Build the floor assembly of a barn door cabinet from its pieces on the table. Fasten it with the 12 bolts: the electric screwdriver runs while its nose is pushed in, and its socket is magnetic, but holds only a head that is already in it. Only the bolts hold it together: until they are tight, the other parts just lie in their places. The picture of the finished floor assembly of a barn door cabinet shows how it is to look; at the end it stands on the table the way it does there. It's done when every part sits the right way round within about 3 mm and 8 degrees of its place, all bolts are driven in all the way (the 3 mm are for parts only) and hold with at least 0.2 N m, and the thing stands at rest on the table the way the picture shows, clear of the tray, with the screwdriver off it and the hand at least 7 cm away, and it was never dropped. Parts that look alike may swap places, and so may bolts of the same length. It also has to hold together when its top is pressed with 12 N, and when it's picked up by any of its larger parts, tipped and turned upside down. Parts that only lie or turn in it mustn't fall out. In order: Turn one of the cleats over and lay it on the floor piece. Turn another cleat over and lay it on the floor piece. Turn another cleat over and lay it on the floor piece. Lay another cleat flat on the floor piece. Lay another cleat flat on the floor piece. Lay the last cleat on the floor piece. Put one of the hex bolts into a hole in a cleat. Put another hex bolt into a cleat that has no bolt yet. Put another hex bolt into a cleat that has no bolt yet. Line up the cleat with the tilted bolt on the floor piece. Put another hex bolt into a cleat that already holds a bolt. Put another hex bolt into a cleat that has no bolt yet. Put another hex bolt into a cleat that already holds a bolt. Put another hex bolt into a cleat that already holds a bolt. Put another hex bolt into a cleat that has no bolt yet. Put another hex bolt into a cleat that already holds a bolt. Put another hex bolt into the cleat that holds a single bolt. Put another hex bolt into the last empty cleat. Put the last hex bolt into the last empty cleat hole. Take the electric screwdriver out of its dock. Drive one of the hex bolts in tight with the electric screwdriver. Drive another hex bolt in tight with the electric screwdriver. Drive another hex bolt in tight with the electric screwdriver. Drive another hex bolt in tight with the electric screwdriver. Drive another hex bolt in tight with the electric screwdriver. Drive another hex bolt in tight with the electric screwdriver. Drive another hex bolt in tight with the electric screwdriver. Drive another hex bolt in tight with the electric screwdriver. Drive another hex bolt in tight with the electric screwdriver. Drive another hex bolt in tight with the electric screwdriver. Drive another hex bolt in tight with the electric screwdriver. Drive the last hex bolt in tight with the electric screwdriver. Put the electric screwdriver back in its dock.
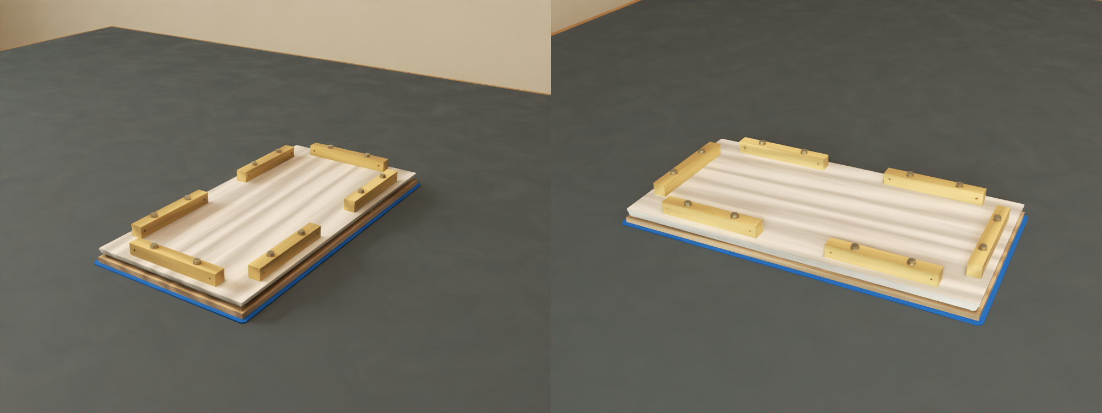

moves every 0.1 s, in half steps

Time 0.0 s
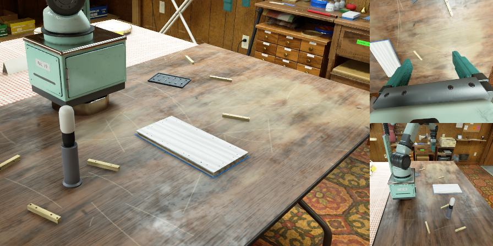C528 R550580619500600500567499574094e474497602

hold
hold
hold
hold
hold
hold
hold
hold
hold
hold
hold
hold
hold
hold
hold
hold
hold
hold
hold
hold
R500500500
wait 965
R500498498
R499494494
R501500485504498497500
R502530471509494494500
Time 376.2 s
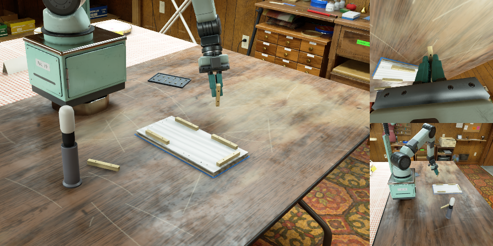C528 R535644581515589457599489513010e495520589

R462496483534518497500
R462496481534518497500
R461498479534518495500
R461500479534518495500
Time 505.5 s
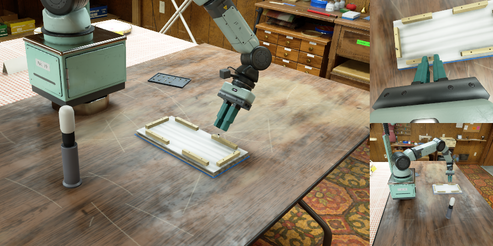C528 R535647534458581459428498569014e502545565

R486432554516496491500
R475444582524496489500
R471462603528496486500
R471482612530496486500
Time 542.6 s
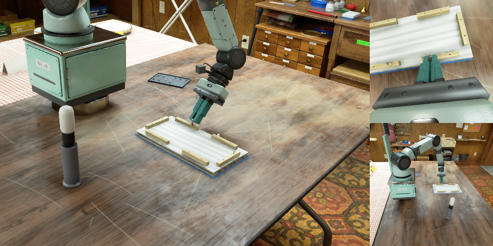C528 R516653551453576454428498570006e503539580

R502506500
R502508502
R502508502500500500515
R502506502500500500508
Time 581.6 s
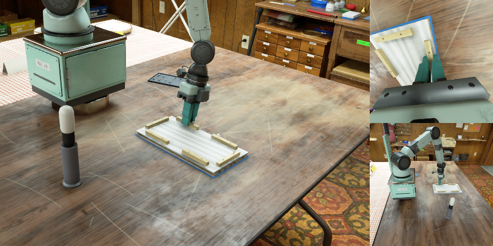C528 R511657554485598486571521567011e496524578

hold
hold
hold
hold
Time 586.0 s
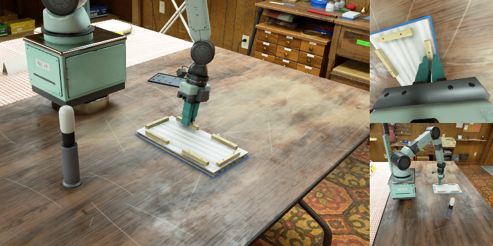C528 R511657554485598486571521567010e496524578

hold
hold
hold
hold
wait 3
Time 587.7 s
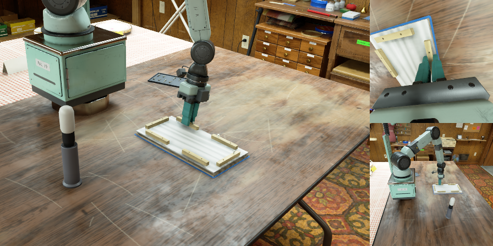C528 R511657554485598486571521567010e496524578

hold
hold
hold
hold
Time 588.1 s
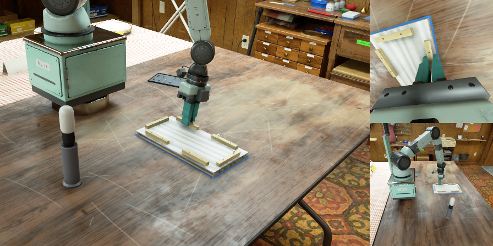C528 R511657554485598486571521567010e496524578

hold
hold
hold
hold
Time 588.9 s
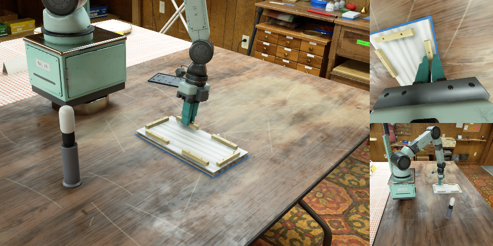C528 R511657554487598488571518568010e495523577

R498498498510498490500
R500500500510496490500
R500502500510496490500
R500502498510498490500
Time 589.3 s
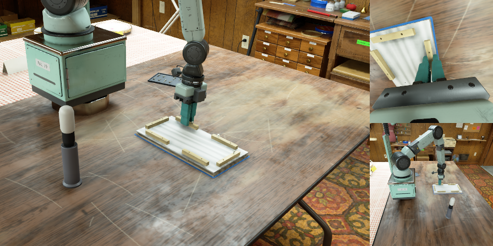C528 R511657554494600494570508571010e492521569

R500500498510498490500
R500500498508496490500
R500500498505498493500
hold
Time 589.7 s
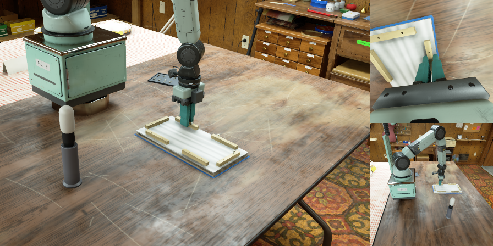C528 R511657553500600499570501572010e489520561

hold
R500500500
hold
hold
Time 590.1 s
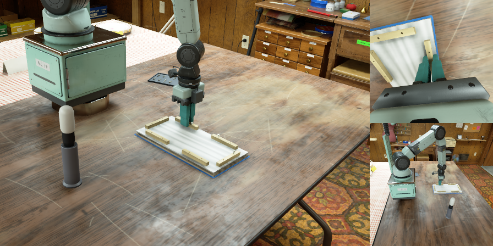C528 R511657553500600499570501572010e489520561

hold
hold
hold
hold
hold
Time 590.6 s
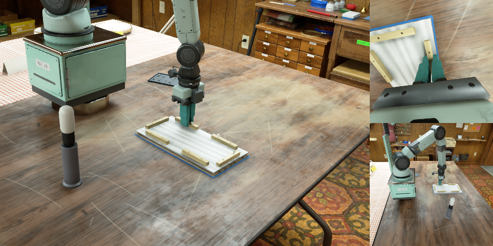C528 R511657553500600499570501572010e489520561

hold
hold
hold
hold
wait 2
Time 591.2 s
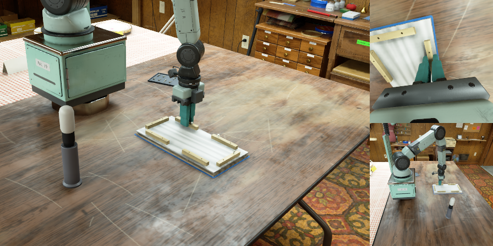C528 R511657553500600499570501572010e489520561

hold
hold
hold
hold
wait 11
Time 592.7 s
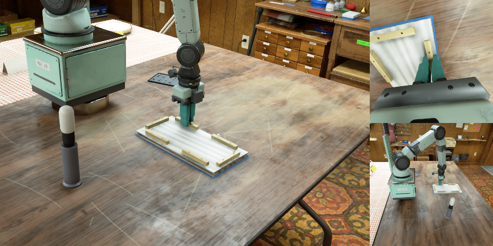C528 R511657553500600499570501572010e489520561

hold
hold
hold
hold
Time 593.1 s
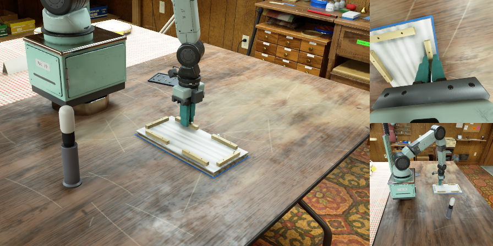C528 R511657553500600499570501572010e489520561

hold
hold
hold
hold
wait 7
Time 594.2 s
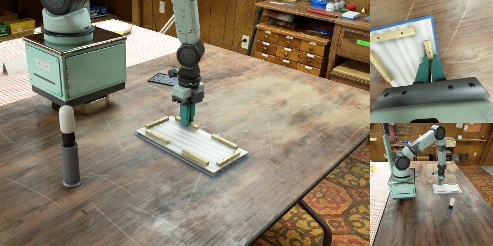C528 R511657553500600499570501572010e489520561

hold
hold
hold
hold
hold
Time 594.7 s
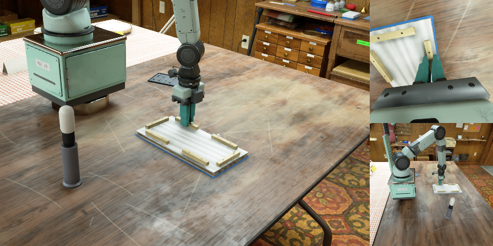C528 R511657553500600499570501572010e489520561

hold
R500500502500498502500
hold
R500500500
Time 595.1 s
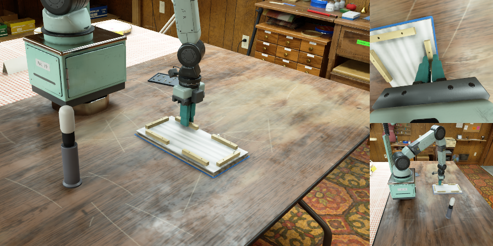C528 R511657554499600499569501572010e490520561

hold
R500502500
hold
R500502500
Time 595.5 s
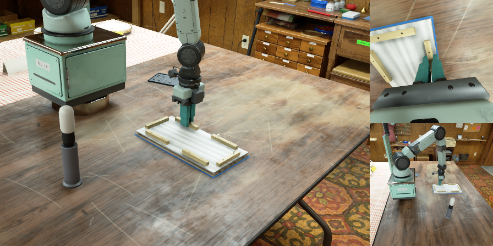C528 R511657554499600499569501572010e490520561

R500502500
hold
R500504500
R500504500
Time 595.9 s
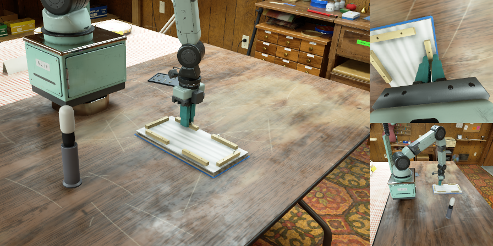C528 R511657554499600499569501572010e490520561

R500506500
R498508500
R500500500
hold
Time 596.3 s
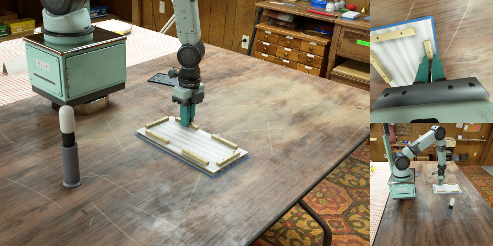C528 R511657554499600499569501572010e490520561

hold
hold
hold
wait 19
R500500500500500500514
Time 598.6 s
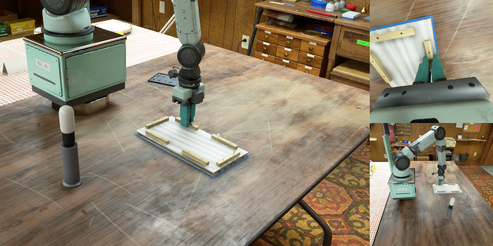C528 R511657554499600499569501572010e490520561

hold
hold
hold
hold
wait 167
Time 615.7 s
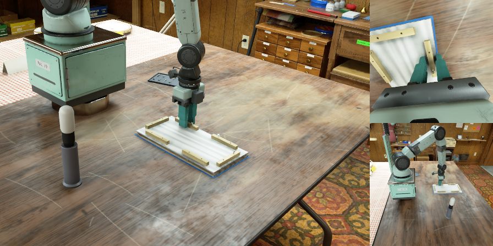C528 R511657554499600499569501572024e490520561

R500486502
R500466502
R500446508498494500500
R495436517495484503500
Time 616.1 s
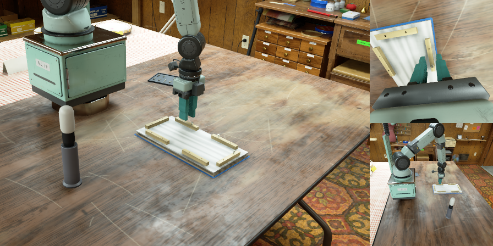C528 R511650555499600498567502574024e487515562

R492438530489474506500
R490446543487468507500
R490460555487466509500
R490472561488464511500
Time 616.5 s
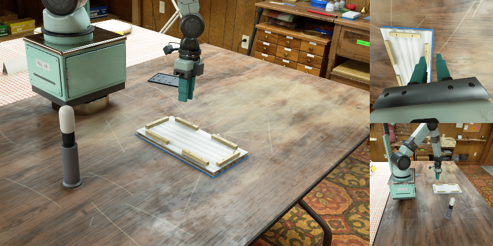C528 R509639564495599489548512587024e483506578

R488482565488464511500
R485486570488464511500
R486492572486466513500
R488496572487466515497
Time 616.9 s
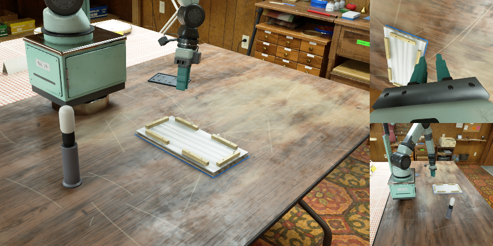C528 R506637579491597478524523594024e482504596

R488498574489464514500
R485496570491466514504
R485498568491468516500
R488500572489468518497
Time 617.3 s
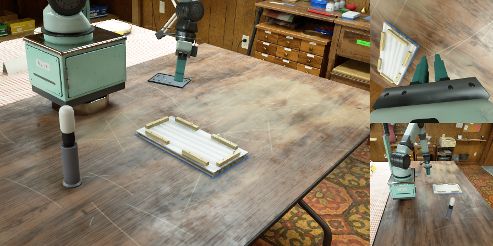C528 R503636592488595470501530595018e480505610

R488500574489466518500
R486498572491466518497
R485496568492468520500
R488498572492468522500
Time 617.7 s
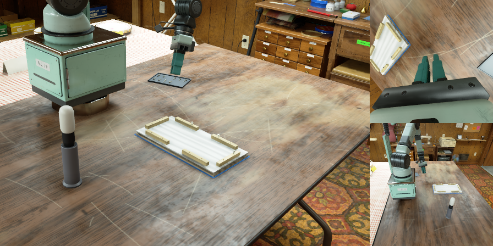C528 R500636609483589458470535589012e479508621

R490498571492470522500
R489496569492470522500
R489496569492470522500
R489498569492470524503
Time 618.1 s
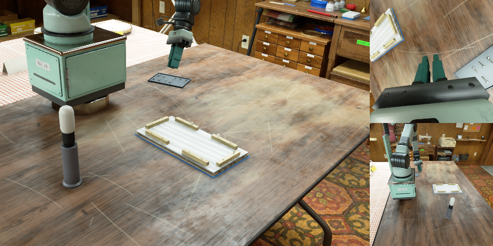C528 R498635623479584449446534577012e479514629

R488500574492470524500
R488502572493472526500
R488506572495472525496
R488510574495472527500
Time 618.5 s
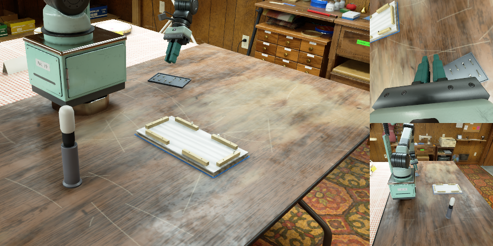C528 R495636637476578442428526564013e479522637

R490518571495474527500
R489528569493474528500
R493540558495476527500
R497548547495476527500
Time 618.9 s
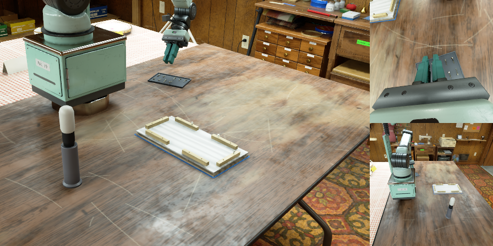C528 R493641651473570434413513548011e481537646

R500554533497480525500
R498556523498484519500
R500550512498492513500
R499542506499496506500
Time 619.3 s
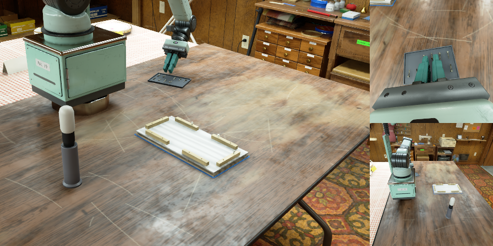C528 R493652656471564429407500538011e482554650

R502524502
hold
hold
hold
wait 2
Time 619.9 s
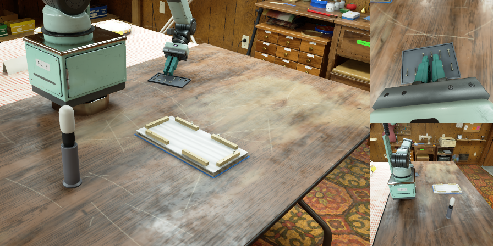C528 R493655656471564429407500538011e482557651

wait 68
R498500498
R493500485
R490502471
R489508467
